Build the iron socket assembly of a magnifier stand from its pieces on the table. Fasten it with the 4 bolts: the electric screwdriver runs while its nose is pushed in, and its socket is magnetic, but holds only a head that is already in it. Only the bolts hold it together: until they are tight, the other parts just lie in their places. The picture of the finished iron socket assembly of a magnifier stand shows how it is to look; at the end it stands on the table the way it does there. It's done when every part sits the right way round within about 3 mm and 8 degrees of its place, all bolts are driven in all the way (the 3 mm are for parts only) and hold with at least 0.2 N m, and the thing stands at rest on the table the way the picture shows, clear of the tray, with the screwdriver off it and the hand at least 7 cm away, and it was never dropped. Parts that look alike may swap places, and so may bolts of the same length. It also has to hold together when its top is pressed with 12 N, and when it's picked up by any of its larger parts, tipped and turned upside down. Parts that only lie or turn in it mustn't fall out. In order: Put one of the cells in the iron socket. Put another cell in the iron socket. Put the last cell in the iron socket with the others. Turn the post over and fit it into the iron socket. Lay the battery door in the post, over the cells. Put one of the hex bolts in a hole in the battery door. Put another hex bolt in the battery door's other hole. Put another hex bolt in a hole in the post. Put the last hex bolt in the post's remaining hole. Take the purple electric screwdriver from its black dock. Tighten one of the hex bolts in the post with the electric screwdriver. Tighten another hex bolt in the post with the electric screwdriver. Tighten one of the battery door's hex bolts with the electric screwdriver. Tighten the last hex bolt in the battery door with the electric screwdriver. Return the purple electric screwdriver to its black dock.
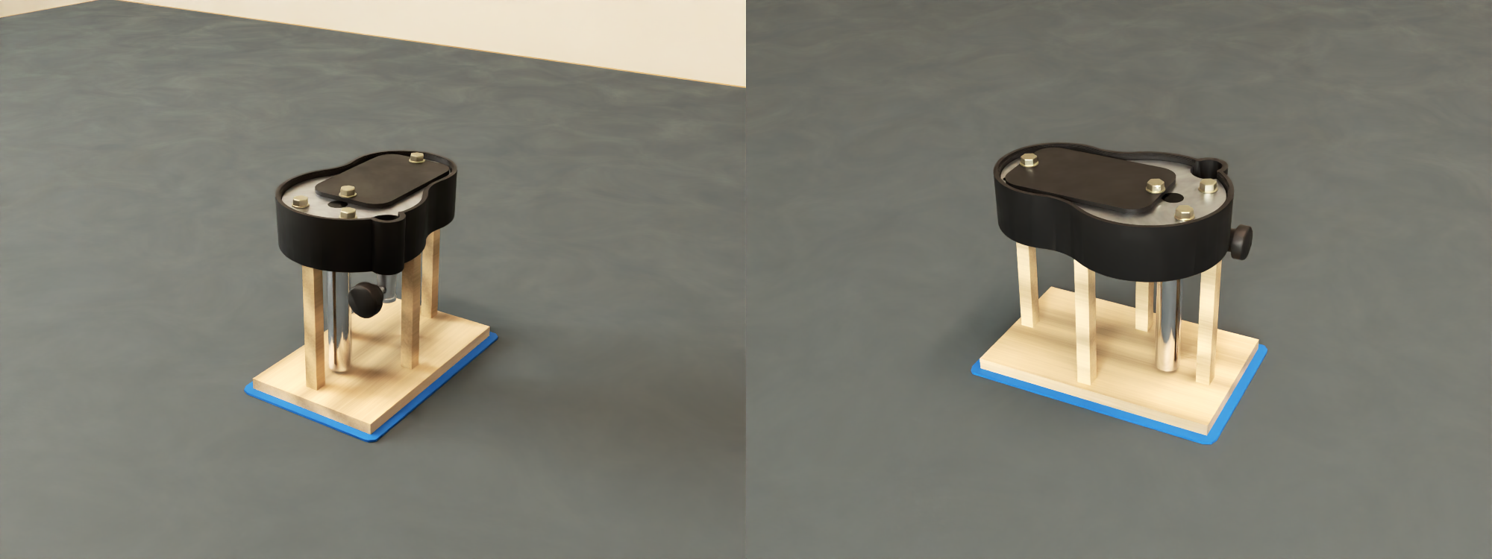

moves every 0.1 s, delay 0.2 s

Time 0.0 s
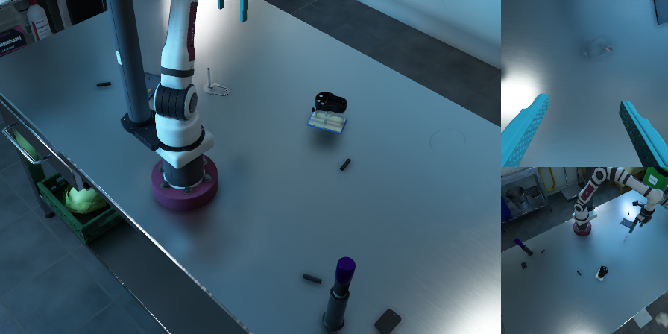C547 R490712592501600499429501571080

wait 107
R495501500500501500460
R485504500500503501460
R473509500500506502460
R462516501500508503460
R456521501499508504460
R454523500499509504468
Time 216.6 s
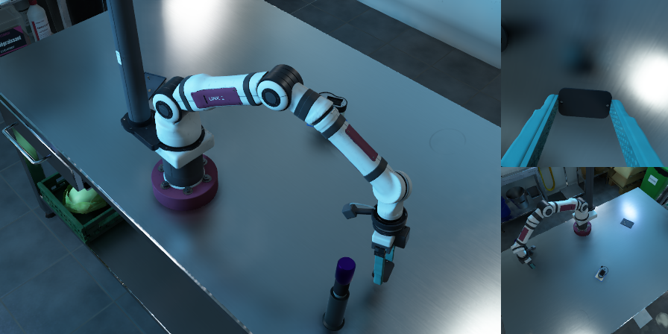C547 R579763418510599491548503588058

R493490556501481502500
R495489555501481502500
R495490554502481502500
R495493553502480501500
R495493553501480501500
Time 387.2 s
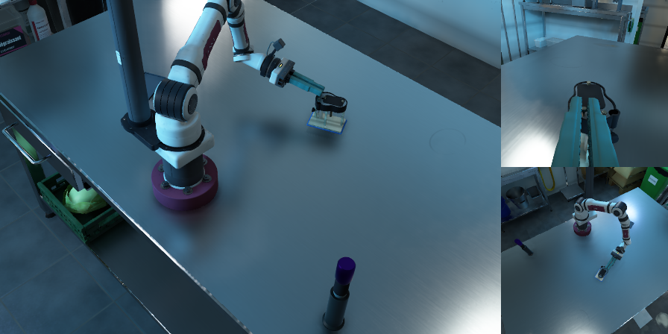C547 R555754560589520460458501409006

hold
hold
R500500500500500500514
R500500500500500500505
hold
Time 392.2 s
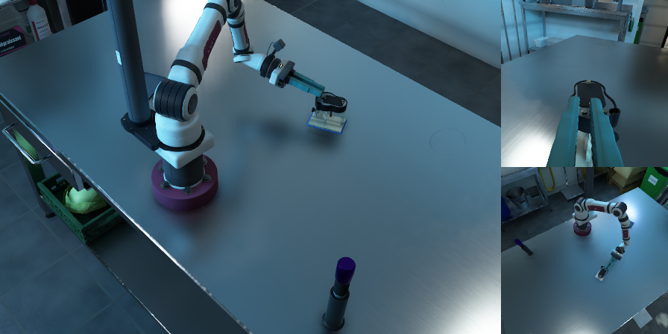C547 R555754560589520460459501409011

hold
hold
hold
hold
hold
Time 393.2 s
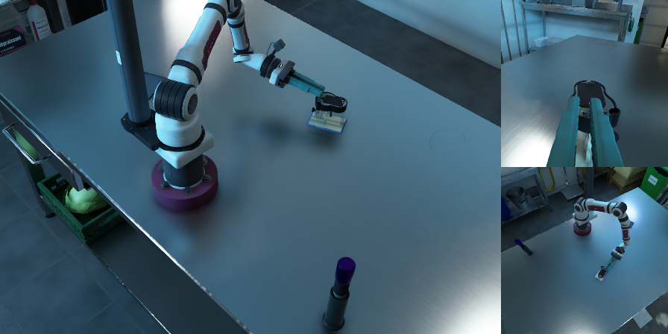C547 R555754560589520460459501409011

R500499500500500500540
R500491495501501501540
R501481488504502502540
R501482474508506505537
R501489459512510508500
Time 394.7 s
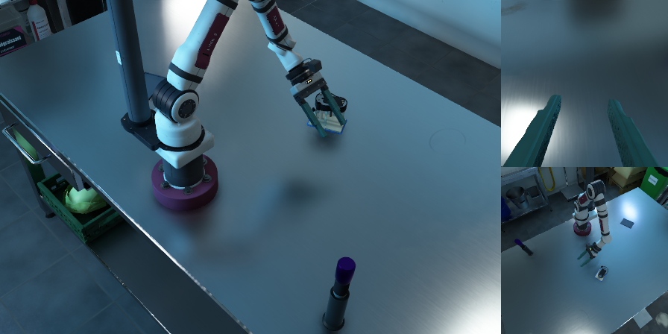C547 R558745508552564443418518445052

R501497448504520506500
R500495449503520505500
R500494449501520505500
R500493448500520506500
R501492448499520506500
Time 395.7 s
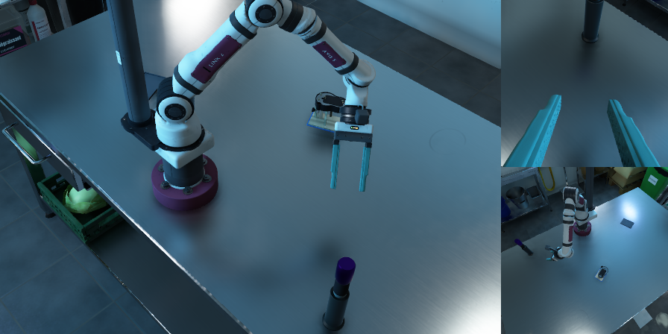C547 R559739453491573432401500514052

R502494447491518505500
R503494447489517505500
R503493448488517505500
R501493449488516505500
R498496452488513504500
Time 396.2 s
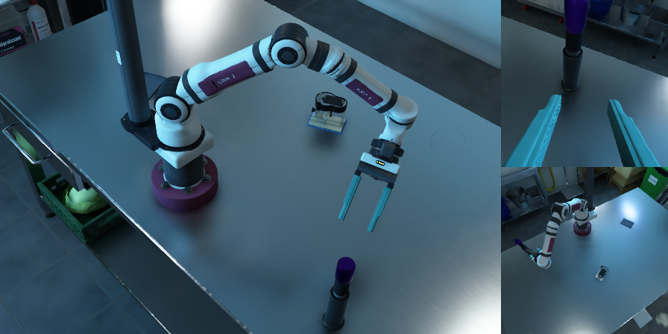C547 R560736426461561431412496547052

R495500458489510503500
R492505469493506502500
R491508479
R494506489498500501500
R498503496
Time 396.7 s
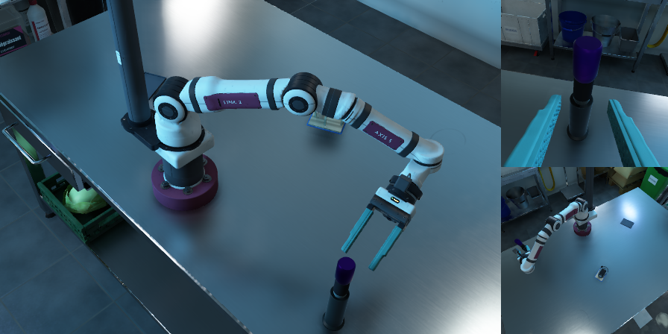C547 R558736405444548432423500564052

hold
hold
hold
hold
hold
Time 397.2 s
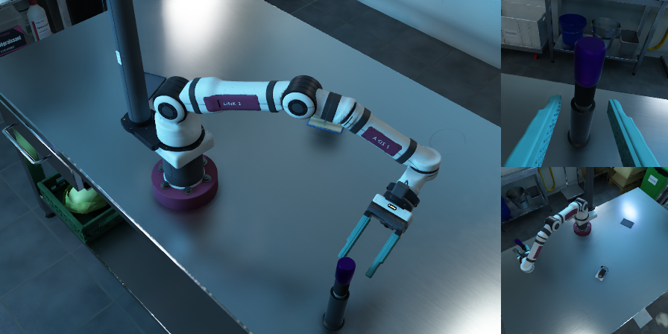C547 R557737403444546431423500563052

hold
hold
hold
hold
hold
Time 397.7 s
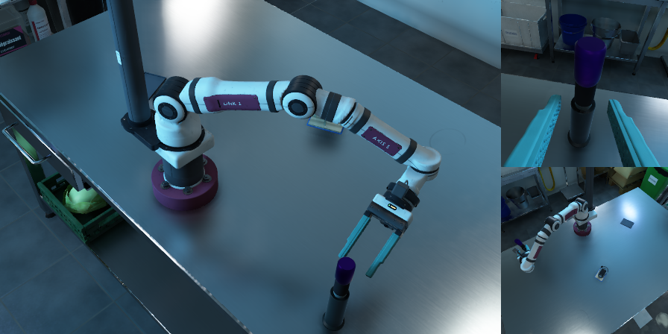C547 R557737403444546431423500563052

hold
hold
hold
hold
hold
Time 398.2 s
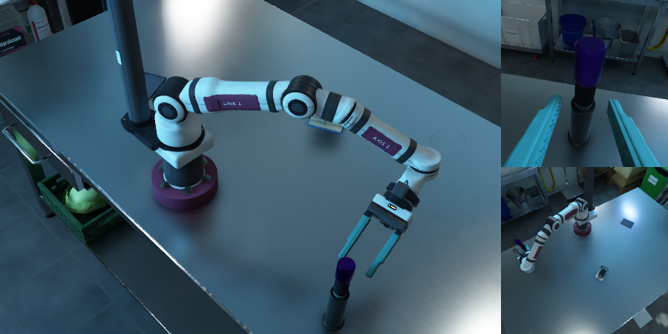C547 R557737403444546431423500563052

hold
hold
hold
hold
hold
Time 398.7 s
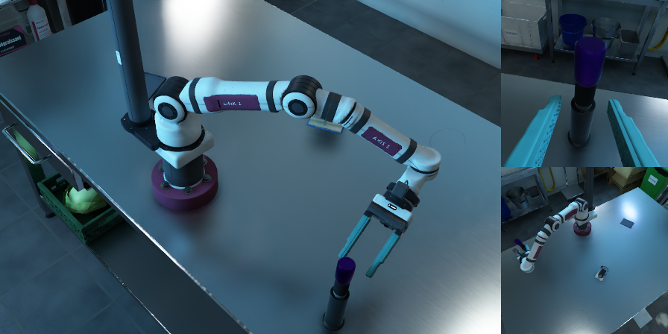C547 R557737403444546431423500563052

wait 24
R499500499
R494503493
R488507486
R486509483
R487508484
R488508486
R489508488
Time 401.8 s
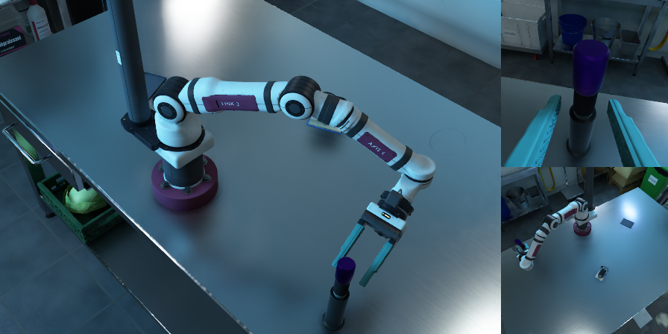C547 R553739398444546431423500563052

R490508489
R491506491
R494504494
hold
hold
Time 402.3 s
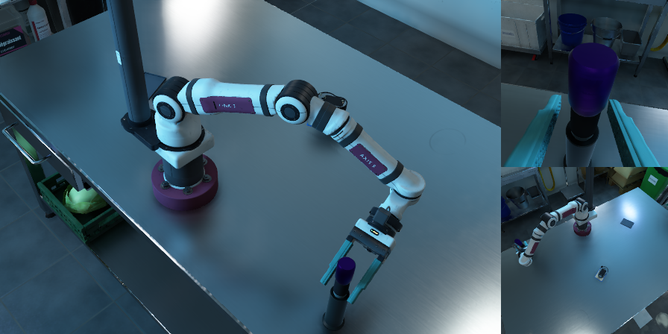C547 R547743392444546431423500563052

R500500500499499499460
R500500500499499499460
R500500500500500500460
R500500500500501500463
R500500500
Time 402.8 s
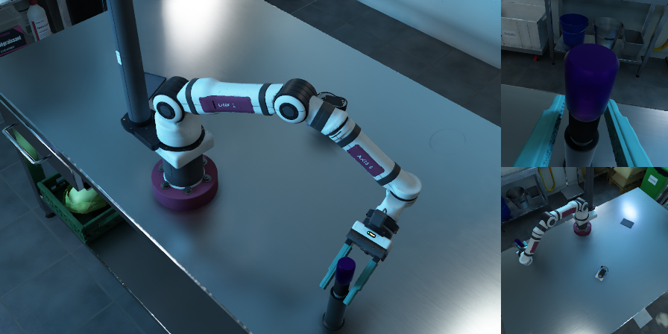C547 R547744391445546431422501563037

R500500500500500500500
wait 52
R500499500
R500490500
R500477500
R501466501
R501461501
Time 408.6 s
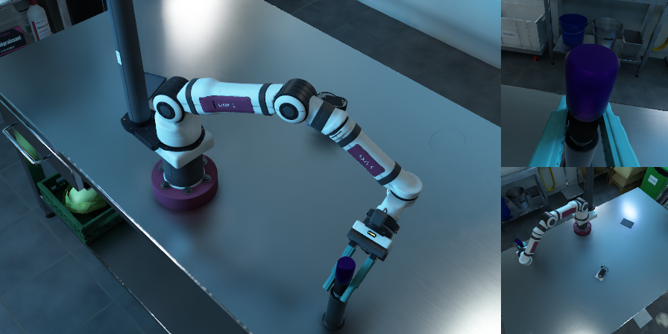C547 R547742391445546431422501563029

R500460501
R499459500
R499461501
R500464505500501500500
R501474519501504497500
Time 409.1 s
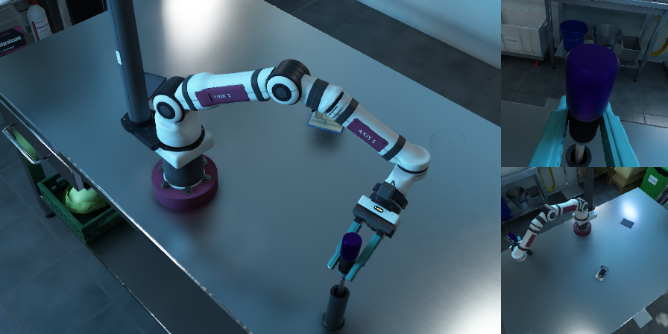C547 R547723391445547431422501563029

R502487536503509493500
R503496548504512491500
R503502554505514490500
R503505557505515491500
R502505557505516491500
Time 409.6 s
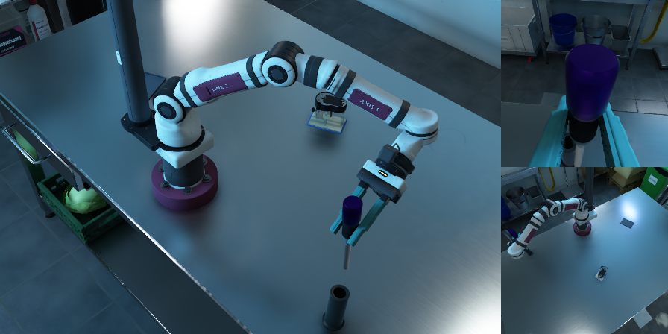C547 R547711404443554438429505570029

R500505556505516492500
R498504556505516493500
R499503556505517494500
R501503556505518494500
R501502555504518495500
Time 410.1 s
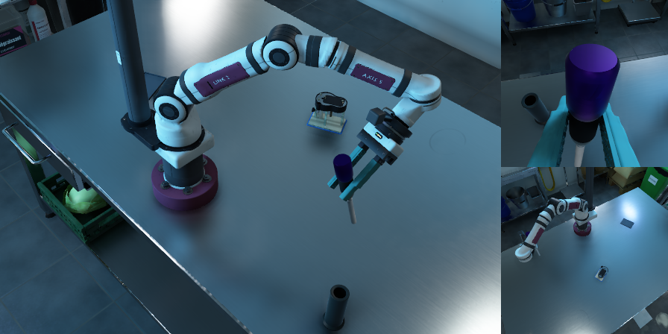C547 R548713434439568459451509587029

R500500554504518496500
R499500554505518497500
R499500554505518498500
R499501554505518499500
R500503555504518500500
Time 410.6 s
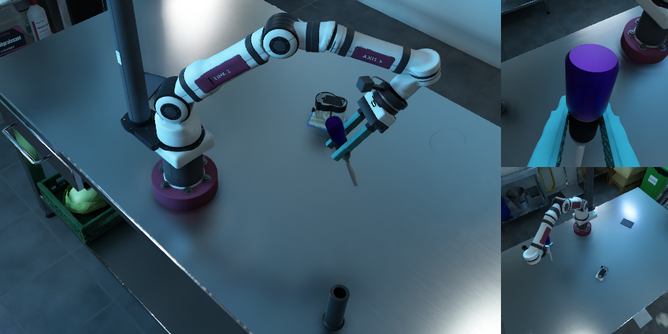C547 R548714462436575484481505598029

R500503555504518501500
R501502556505518502500
R502501557505519502500
R503501558505518503500
R503501559505518504500
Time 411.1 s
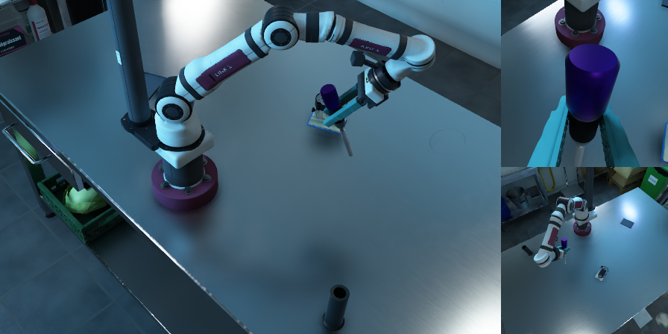C547 R548715491435576509512499599029

R503501558505518505500
R503501556505518506500
R503500554505517507500
R502499556505517508500
R501498558505517508500
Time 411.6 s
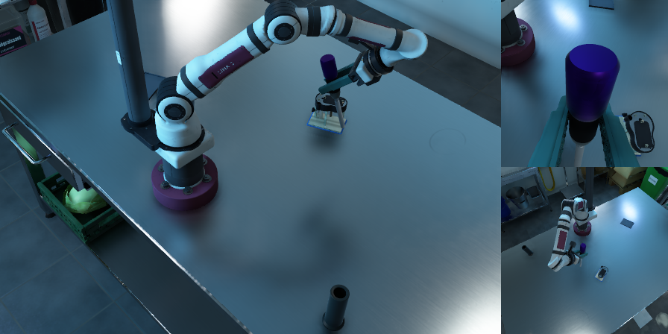C547 R549716521436569534542494590029

R501498558505516509500
R502498558505516510500
R504500554505515510500
R505503548505513510500
R505510533504510508500
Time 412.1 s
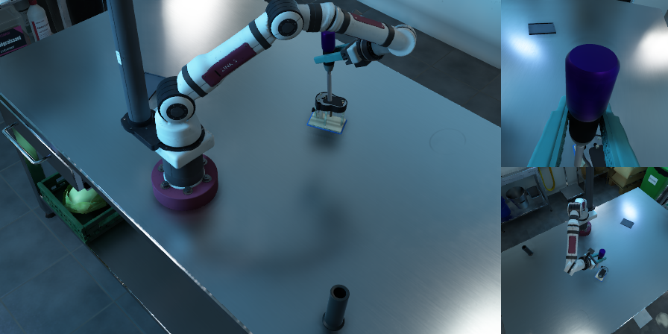C547 R549715551439556556566497575029

R503516517502506504500
R501513506
hold
R500501500
hold
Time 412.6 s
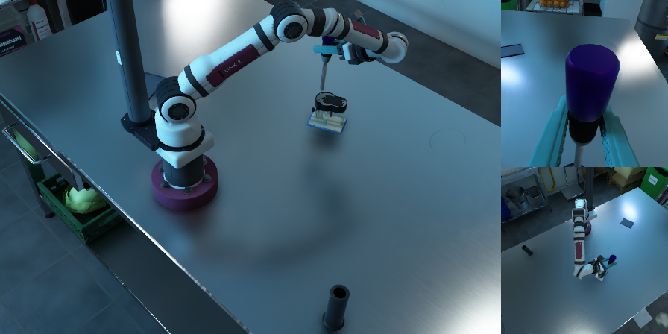C547 R550720566442546567576500566029

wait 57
R500500500
R500504499
R499508498
R499507498
hold
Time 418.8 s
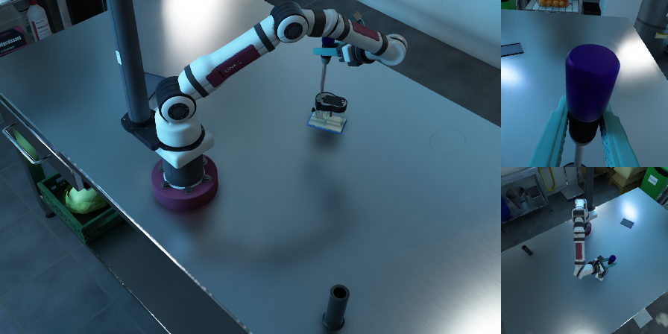C547 R550722566442546567576501565029

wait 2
R500500500
hold
R500502500
R500503500
R500504500
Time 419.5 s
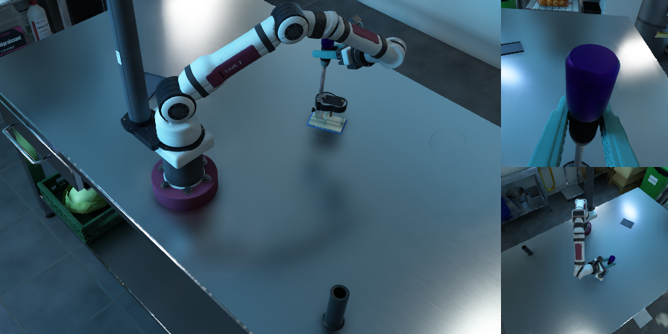C547 R550723565442546567576501565029

R500504500
R500504500
hold
R500504500
hold
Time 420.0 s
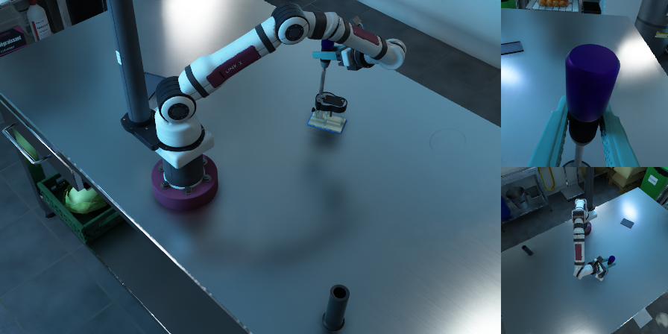C547 R550724565442546567576501565029

R500504500
hold
R500505500
hold
hold
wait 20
